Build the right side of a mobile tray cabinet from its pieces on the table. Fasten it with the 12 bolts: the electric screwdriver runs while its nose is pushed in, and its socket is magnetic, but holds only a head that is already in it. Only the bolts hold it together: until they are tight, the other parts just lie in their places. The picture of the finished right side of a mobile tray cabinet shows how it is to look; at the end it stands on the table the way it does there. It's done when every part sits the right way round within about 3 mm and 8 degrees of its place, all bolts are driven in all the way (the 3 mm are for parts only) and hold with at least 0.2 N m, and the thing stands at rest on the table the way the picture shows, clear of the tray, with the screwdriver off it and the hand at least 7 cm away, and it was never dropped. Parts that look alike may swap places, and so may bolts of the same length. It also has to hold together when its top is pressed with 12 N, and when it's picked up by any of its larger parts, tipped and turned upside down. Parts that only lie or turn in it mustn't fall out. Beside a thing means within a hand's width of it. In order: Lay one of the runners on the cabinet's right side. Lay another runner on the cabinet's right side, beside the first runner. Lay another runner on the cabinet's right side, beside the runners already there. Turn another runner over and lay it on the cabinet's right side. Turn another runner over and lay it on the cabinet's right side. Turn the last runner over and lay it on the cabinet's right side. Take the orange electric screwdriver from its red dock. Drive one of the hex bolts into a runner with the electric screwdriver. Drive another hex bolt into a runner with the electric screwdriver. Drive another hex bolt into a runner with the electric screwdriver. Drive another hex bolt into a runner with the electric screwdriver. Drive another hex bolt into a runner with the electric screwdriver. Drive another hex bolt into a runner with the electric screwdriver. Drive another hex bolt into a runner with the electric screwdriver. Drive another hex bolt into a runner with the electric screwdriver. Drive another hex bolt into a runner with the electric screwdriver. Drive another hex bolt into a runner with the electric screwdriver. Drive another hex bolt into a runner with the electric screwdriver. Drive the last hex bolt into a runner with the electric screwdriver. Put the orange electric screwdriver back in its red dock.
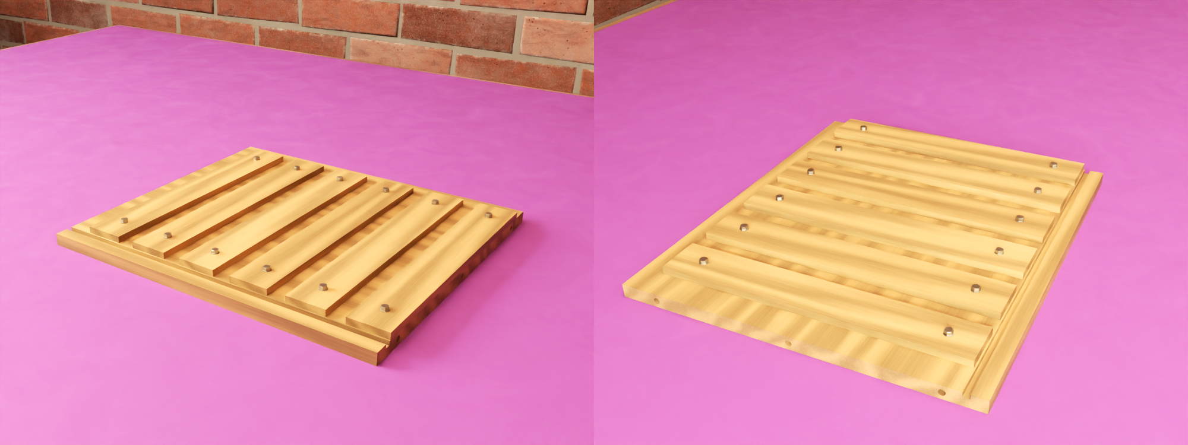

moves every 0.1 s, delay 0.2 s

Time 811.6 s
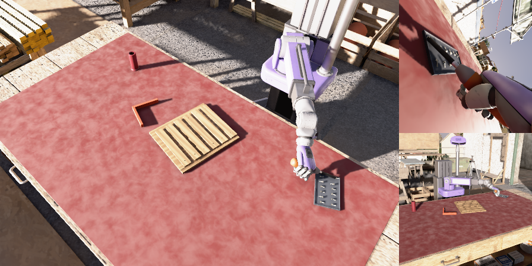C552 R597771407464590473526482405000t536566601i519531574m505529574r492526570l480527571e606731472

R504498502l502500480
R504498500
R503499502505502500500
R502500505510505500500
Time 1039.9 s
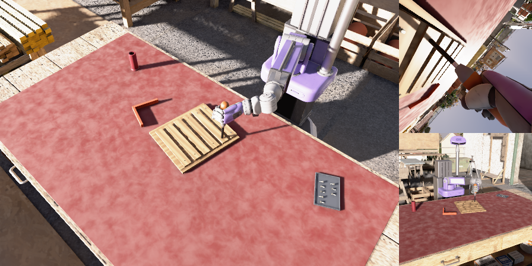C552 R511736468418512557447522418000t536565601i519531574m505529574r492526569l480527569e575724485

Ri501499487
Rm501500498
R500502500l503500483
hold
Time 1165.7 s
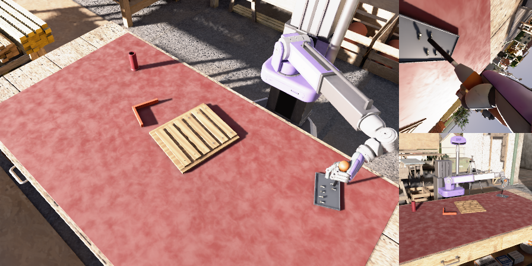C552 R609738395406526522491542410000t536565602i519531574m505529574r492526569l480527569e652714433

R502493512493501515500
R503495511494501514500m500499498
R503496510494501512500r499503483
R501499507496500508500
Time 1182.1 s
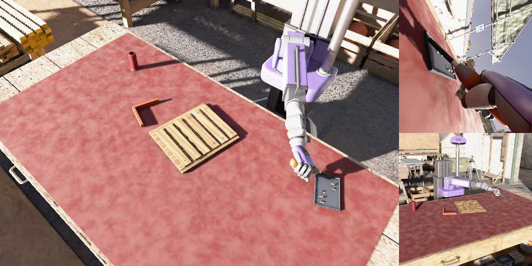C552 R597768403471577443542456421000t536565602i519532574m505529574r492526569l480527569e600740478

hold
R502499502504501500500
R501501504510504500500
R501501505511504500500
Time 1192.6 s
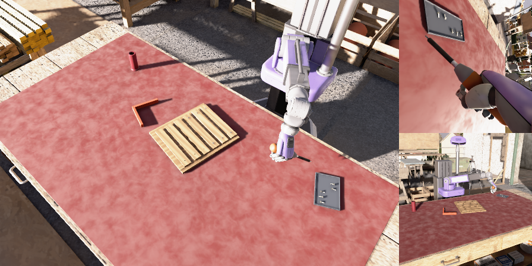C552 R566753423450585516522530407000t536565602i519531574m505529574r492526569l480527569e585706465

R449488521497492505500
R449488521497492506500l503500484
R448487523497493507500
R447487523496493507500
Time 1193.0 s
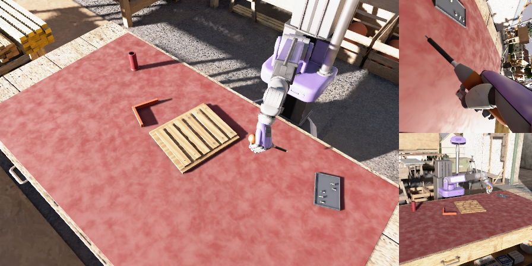C552 R545749430443582506531528409000t536565602i519531574m505529574r492526569l480527569e569705475

R447486524496493508500
R449486527497494509500m500500497
R450486530497494509500
R452486530497495510500
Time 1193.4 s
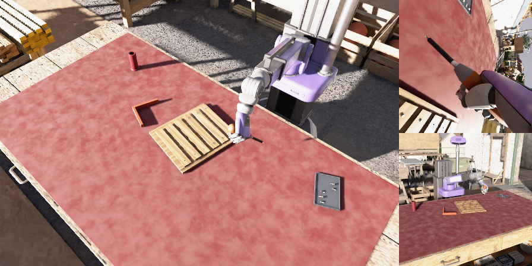C552 R526745437436577497537527411000t536565602i519531574m505529574r492526569l480527569e557704482

R452486529497495510500r500503484
R453487529498495511500i502499489
R453487531498496512500
R454488532498497512500m500500498
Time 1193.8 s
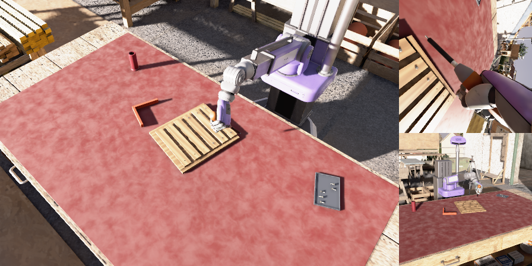C552 R506740448427568489540529413000t536565602i519531574m505529574r492526569l480527569e544703494

R455490533499497513500
R454492534500498514500
R453494533500498514500i501499489
R457496531500499513500
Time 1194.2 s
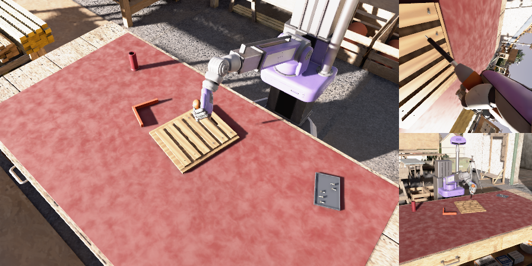C552 R485735461417552482539534415000t536565602i519531574m505529574r492526569l480527569e531704509

R465498526500499511500
R477501519500500508500
R486503511501500505500
R494503506
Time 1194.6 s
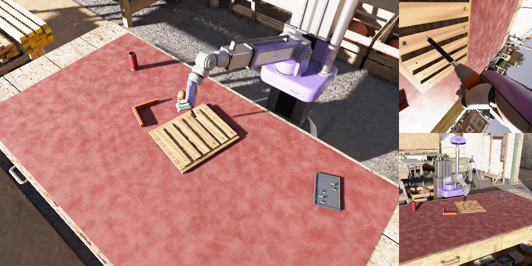C552 R470733471410539481535540415000t536565602i519531574m505529574r492526569l480527569e524706516

hold
R501499501500501500500i500499489
hold
hold
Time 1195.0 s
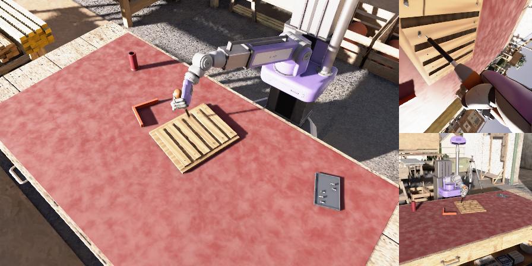C552 R466735474408534481533542415000t536565602i519531574m505529574r492526569l480527569e522709519

hold
hold
hold
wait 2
Rl503500483
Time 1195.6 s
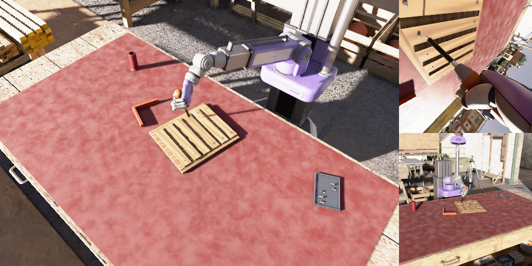C552 R466735474408534482532542415000t536566601i519531573m505529574r492526569l480527569e522709519

hold
hold
Rt498504497i501499489
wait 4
R499498500
R497499499
R492499498
R487500496
R483500494500499499500
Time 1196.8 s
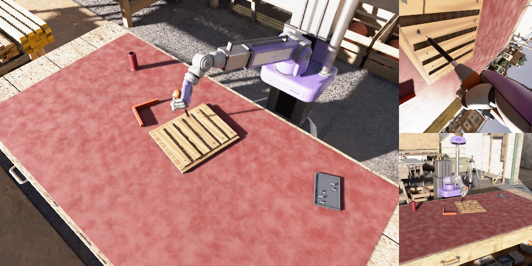C552 R464735473408534482532542415000t536566601i519531573m505529574r492526569l480527569e521709518

R482502493
R485502494l503500484
R489501496t498503499
R493499498
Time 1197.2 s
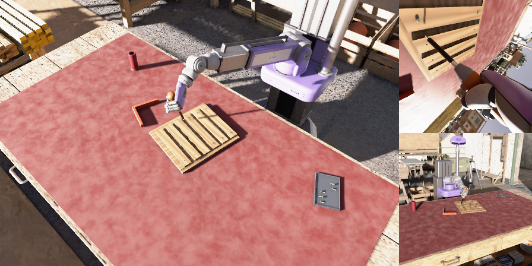C552 R457736470408534481533542416000t536566601i519531573m505529574r492526569l480527569e514709515

R496499500
R497500500
R498501499
R499501499
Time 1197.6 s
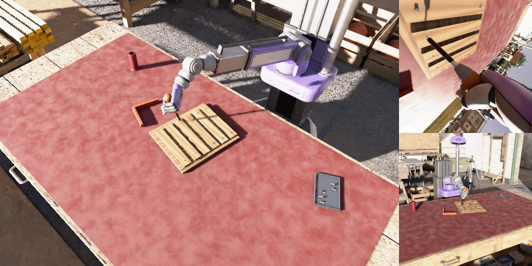C552 R455736469408534481533542416000t536565602i519531573m505529574r492526569l480527569e512710514

R500501499
R500501500
R500500500
R500500500
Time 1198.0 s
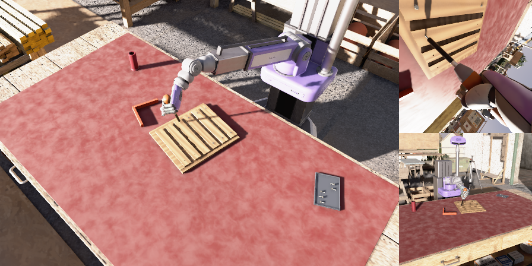C552 R454737469408534481533542416000t536565602i519531573m505529574r492526569l480527569e511711513

hold
hold
Rm501500499
hold
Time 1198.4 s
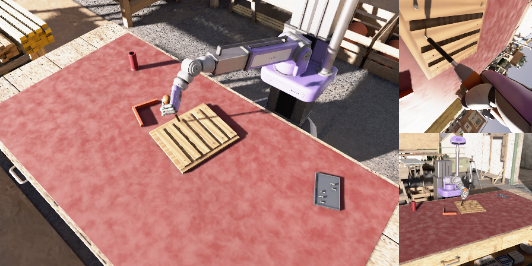C552 R454738468408535481534542416000t536565602i519531573m505529574r492526569l480527569e510710513

hold
Rt498504498r499503484
hold
Rm500500498
R500499500
R499499500
R499498500m499500498r500503484
R499498500
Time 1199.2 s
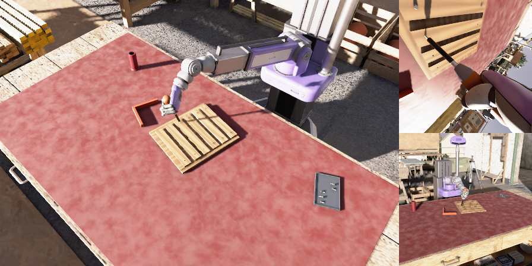C552 R454738468408535481534542416000t536565602i519531573m506529574r491526569l480527569e510710513

R499498499
hold
R500499499l502500484
R501498501498500501500
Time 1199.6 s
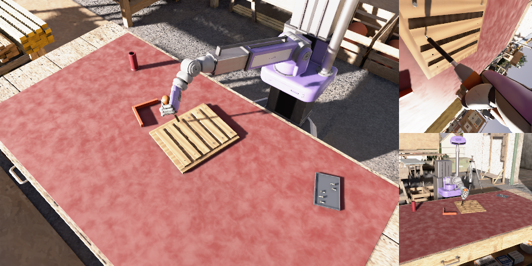C552 R454738468408535481533542416000t536565602i519531573m505529574r492526569l480527569e510710513

R503496504496500502500
R505494508493500504500l503500484
R508492513490500507500i502500489m501500498
R511492517488500509500
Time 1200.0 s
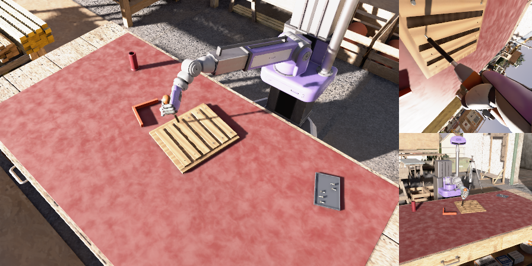C552 R454737469407531479532539414000t536565602i519531573m505529574r492526569l480527569e512712515

R512493518487500509500
R512496517488500508500
R509499514491500506500t498505497
R506501510494501504500i501499490
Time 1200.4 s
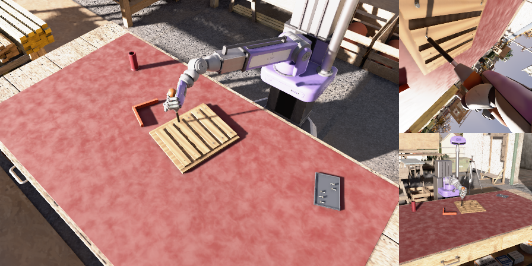C552 R459734475405517475529528408000t536565602i519532573m506529574r492526569l480527569e519718524

R503501505
R501501502499500501500
R501501500m499500498
R502500499
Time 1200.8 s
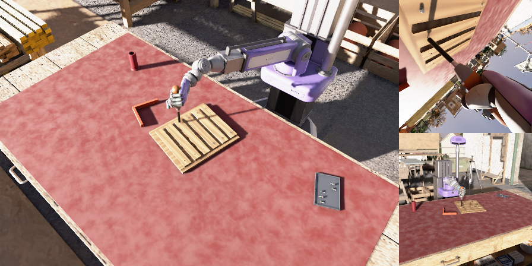C552 R460734477404512475527524407000t537565602i519531573m506529574r492526569l480527569e522721528

hold
Ri500499489
R499499501
R497499502
hold
